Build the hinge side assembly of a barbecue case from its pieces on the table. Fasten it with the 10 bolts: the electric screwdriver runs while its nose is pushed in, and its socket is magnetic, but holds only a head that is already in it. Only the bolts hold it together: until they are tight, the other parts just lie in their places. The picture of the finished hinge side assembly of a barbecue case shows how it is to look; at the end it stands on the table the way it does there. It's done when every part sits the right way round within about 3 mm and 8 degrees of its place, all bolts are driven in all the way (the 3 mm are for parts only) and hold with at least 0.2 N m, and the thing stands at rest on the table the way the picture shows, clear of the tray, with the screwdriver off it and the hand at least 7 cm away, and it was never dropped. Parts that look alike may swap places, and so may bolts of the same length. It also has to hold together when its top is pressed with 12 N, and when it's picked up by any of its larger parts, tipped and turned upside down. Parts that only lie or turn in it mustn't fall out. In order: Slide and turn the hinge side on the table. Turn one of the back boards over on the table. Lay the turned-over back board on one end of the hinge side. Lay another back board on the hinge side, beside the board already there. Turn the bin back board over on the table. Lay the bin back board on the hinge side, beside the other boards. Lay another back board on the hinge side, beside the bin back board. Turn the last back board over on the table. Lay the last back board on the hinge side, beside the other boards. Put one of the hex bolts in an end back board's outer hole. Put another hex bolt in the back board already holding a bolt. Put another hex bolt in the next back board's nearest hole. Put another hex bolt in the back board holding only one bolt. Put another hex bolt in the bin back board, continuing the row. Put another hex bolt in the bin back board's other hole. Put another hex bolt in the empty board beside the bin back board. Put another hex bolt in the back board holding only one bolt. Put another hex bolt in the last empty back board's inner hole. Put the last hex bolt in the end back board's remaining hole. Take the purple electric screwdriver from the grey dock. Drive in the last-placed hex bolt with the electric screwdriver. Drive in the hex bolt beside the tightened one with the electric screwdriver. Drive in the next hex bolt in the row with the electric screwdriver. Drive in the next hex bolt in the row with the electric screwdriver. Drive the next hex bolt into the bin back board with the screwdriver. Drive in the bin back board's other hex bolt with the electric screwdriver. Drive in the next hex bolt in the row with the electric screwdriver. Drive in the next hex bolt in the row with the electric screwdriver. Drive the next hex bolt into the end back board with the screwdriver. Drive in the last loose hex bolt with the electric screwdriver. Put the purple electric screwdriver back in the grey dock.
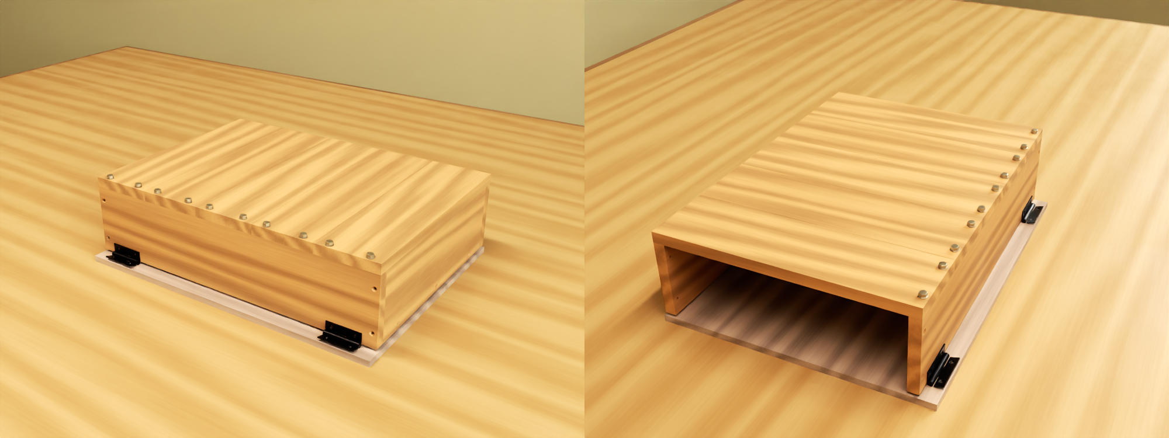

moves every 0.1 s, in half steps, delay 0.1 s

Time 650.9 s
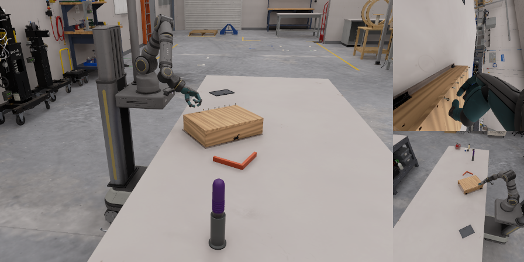C524 R499626608536578449582500558003t514528591i515551591m506536562e458534671

R506482498486510501500
R508484497478516503500
R510492497472520504500
R510498497470524504500
R510500497468526506500
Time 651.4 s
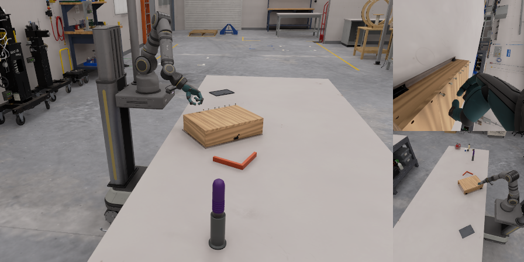C524 R501623606528570434587510548003t514528591i515551591m506536562e454531676

R510502495468528506500
R512502495469528508500
R512504495471530510500e531510542
R512502495475532512500
R512502493479534513500
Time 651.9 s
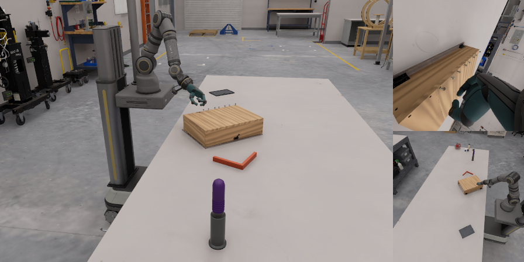C524 R503624604508553416594524524003t514528591i515551592m506536562e455530683

R514500493483536513500
R515500491487538515500
R517498491491538515500
R517496489497538516500
R517494489505536516500
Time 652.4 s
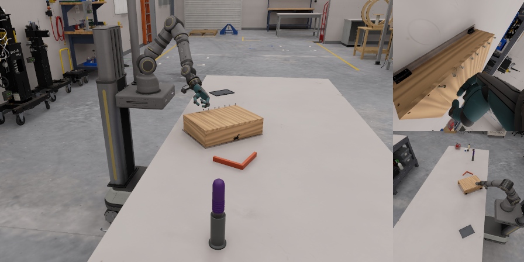C524 R504624603478543413593536494003t514528591i515551592m506536562e468538697

R515496489513536517500
R515496487519532515500
R513498487527528512500
R511496487533522510500
R509494487538518506500
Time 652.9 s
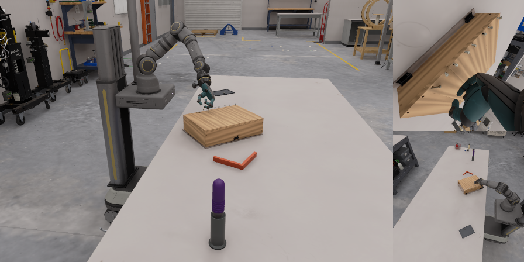C524 R507623601452550428584549478003t514528591i515551592m506536562e476545699

R509494487540512503500
R509494487540506499500
R509494487540502495500
R507494486541496491500
R507494486541492489500
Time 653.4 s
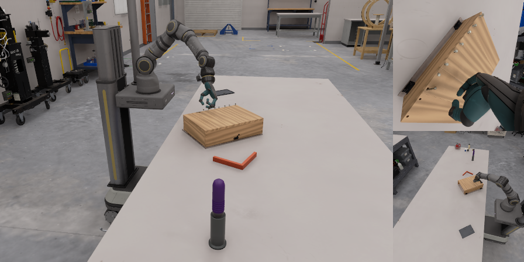C524 R509622599447569450583555488003t514528591i515551592m506536562e473542683

R505494486539490486500
R505494488539488484500
R505496488537488482500
R505496488535486480500
R505498488531484478500
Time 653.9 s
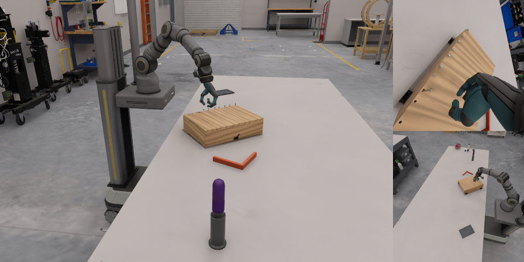C524 R510622597460586470588545511003t514528591i515551592m506536562e467543668

R505498488530480476500
R505498488528478474500
R503496488526478474500
R503498488524480473500
R503498490522482475500
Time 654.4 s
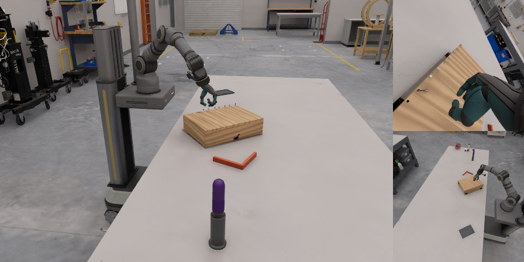C524 R512621595481597485591523533003t514528591i515551592m506536562e462546656

R503498490520484477500
R503498492517486481500
R503500492515488485500
R502500494513490489500
hold
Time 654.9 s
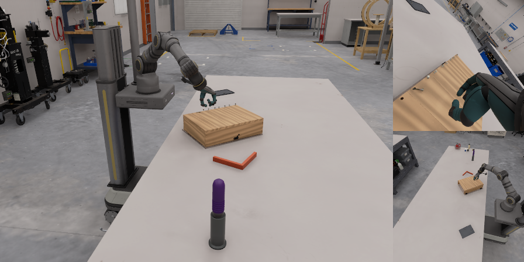C524 R513621593497600498589503546003t514528591i515551592m506536562e459553647

hold
R500500502500500498500
hold
hold
hold
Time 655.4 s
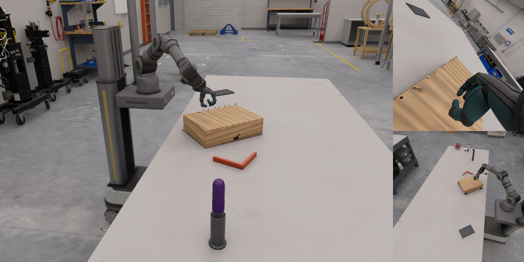C524 R513621593500600500588500547003t514528591i515551592m506536562e458555645

R502498500
hold
hold
R500500500
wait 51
R498496504500492502500
R493492510502484502500
R489496515504474502500
R485504521504468504500
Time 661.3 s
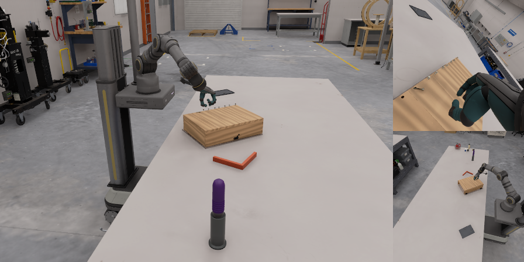C524 R513620594499600500586501551003t514528591i515551592m506536562e459555645

R482512525504462504500
R480514527504460504500
R480516527506458504500
R482514525506460504500
R484514523504464504500
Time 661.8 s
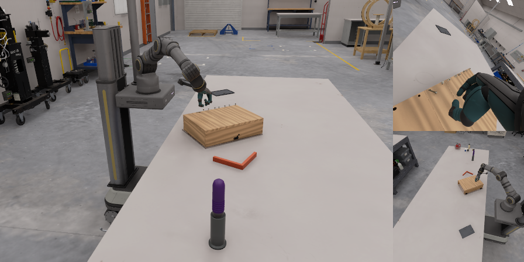C524 R508622599496600502568501573003t514528591i515551592m506536562e459558643

R487514521504470504500
R489516517502476504500e516514503
R493520514502482502500
R495516508502490502500
hold
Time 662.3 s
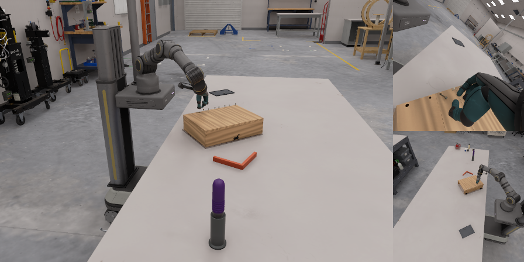C524 R505626603493600503549500587003t514528591i515551592m506536562e462562643

hold
hold
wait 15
R494506504
R485518509500502500500
R481524511500504500500
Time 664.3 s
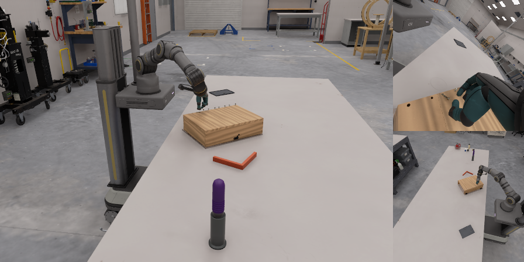C524 R505628604492600504548500588003t514528591i515551592m506536562e462562643

R485524509
R492518505
hold
hold
R500500500
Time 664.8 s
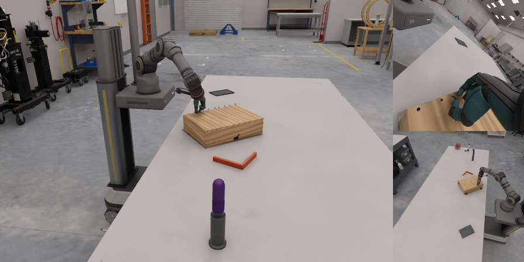C524 R502632606492600504550500587003t514528591i515551592m506536562e462560644

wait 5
R500500500
R500502500
hold
hold
Rt500503500i500499500
R500502502t501505498i501497499m500500498
Rt501505498m500500497
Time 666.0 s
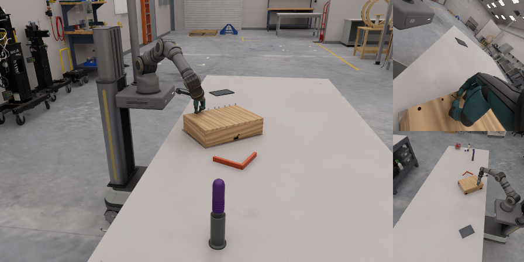C524 R502633606492600504550500587003t514528591i515551591m506536562e462560644

Rt501504498i501497498
Ri500498499m500500497
Rm500500497
Rt500501500
Rt500501500i500499500m500500497
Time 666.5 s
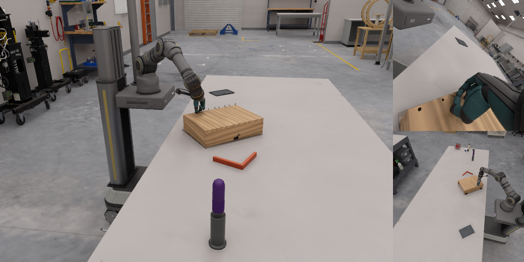C524 R502633606492600504550500587000t515533589i516547590m506536558e462560644

hold
Rt500501500i500499500m500500498
R502500500t500501500i500499500m500501498
hold
R500502500t500502500i500499500
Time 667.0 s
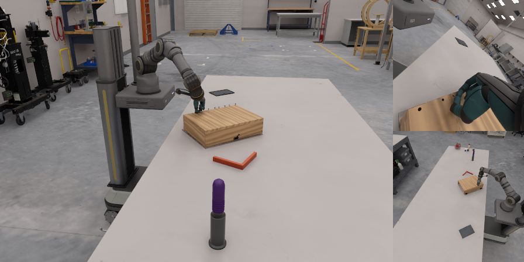C524 R502633606492600504550500587000t515534589i516546590m506537555e462560644

R500502500
Ri500498500
R500502500
hold
hold
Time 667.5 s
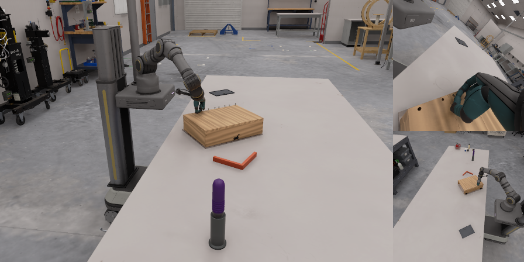C524 R502633606492600504550500587000t515535589i516546590m506537554e462560644

hold
R500500500
hold
Rt500502499
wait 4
Re462494475
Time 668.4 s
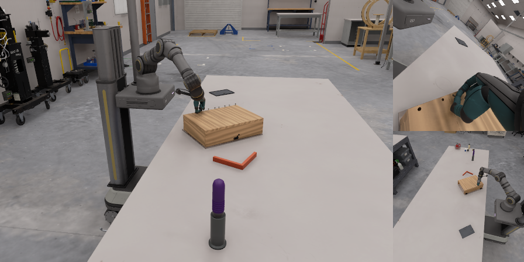C524 R502633606492600504550500587000t515535589i516546591m506537554e462560644

hold
R500494498
R502490500
R502484500
R500478500i500498499
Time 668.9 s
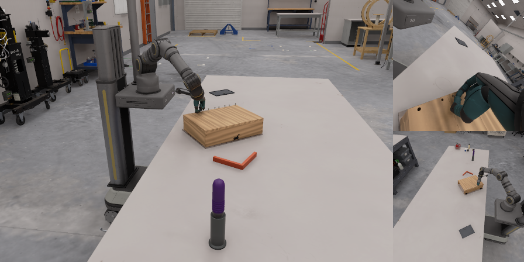C524 R502632606492600504550500587000t515535589i516546591m506537554e457559641

R500474500
R500476502
R500484500
hold
R500498500
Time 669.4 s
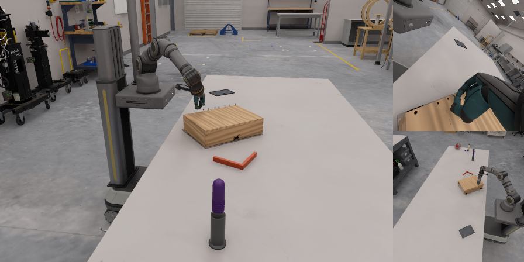C524 R502628606492600504550500587000t515535589i516546591m506537554e456557642

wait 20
Ri501497499
hold
hold
hold
hold
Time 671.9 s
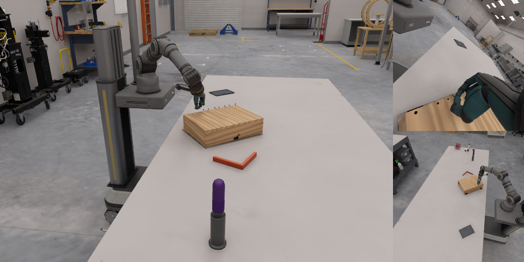C524 R502628606492600504550500587000t515535589i516546591m506537554e456557642

Rt501503499
hold
hold
R506494502498504498500t501502499i500498498
R519480511494508496500m500500501
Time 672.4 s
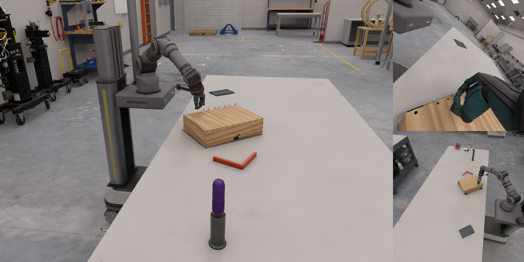C524 R501628606492600504550500587000t515535590i516546591m506537554e456557642

R535464520489514491500
R550452531485520489500t500501500i500499499m500500502
R558448536483526485500
R564456538481528485500
R568470538481528483500i500499500m500500501
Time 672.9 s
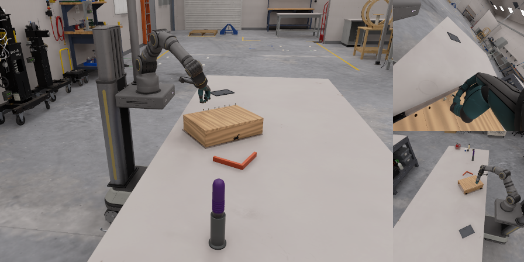C524 R510620610499600496560504580000t516534590i516546591m506537556e455548649

R570484541479528483500
R570494541479530483500m500499501
R570498541479530483500
R570498541479530483500m500500501
R571498543479528483500
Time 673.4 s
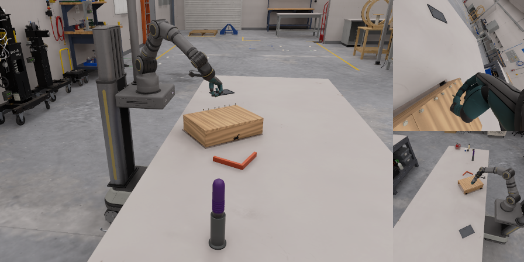C524 R526617618509597479577507563000t516535590i516546591m506537557e454538660

R569498543479528483500
R570500541479528483500
R566502538481526483500
R562500534483524485500
R554500530485522487500
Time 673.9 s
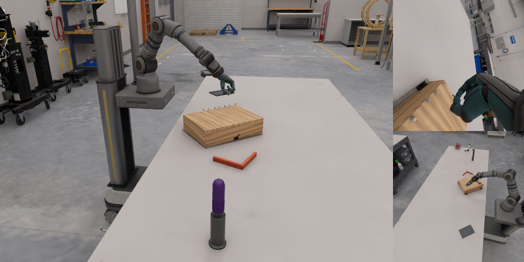C524 R542617627514591461590504544000t516535590i516546591m506537557e455535668

R546500525487520487500
R537500520489514489500
R521500511492508493500
hold
R502498500
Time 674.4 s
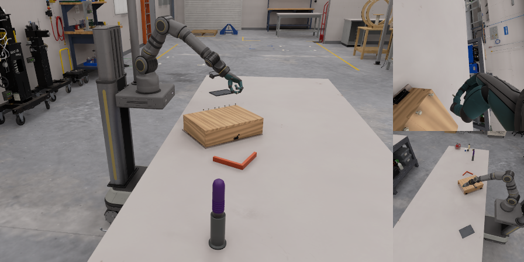C524 R552617632516586451595500531000t516535590i516545591m506537557e459535672

hold
hold
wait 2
B494496500
B485488500
B474479500
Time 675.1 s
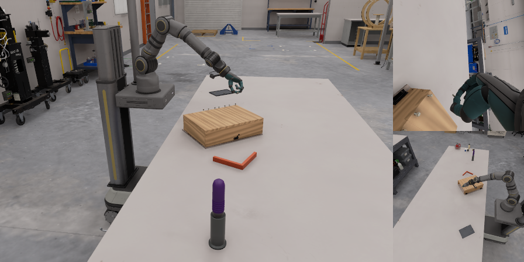C524 R552617632516585450595500531000t516535590i516545591m506537557e459535672

B465471500
B457466500
B452462501
B450460501
B450460500
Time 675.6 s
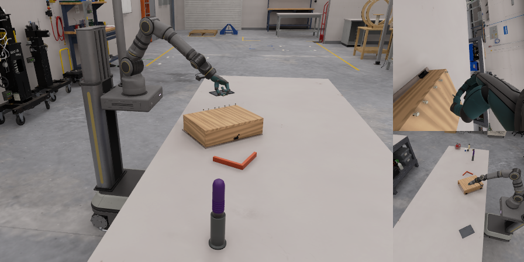C524 R531617620516585450595500531000t516535590i516545591m506537557e438535661

B453462500
B459467500
B467473500
B476481500
B487490501
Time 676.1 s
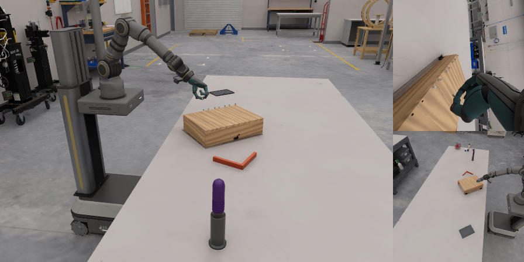C524 R505616606516585450595500531000t516535590i516545591m506537557e412535647

hold
hold
Rt500502499
hold
hold
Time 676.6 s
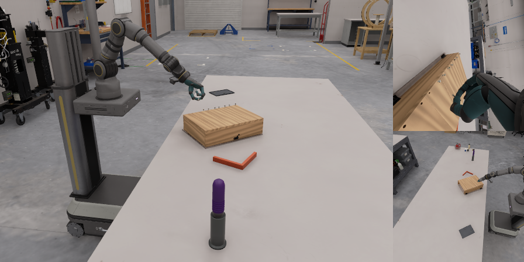C524 R502617605516585450595500531000t516535590i516545591m506537557e409535645

hold
hold
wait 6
R500510498
R498530496
R498548494
